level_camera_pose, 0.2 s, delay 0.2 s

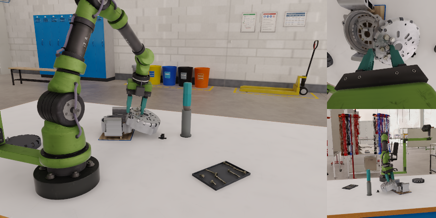R -114 272 990, -20 97 14, 96 17 21, 46. Camera 383, 0 26 97, 100 -1 0
R472568497480597514596517521046

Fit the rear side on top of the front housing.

R470564498497599511597500525038
